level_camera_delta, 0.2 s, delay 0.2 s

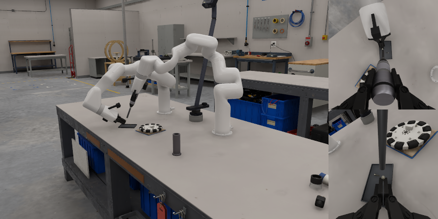R -300 535 1891, 81 56 19, 1 30 -95, 2. L -201 357 1836, -35 89 29, 21 -23 95, 34. Camera 1344, -1 24 97, 100 2 0

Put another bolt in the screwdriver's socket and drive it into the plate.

R504491499501501497498 L500499500500500500467
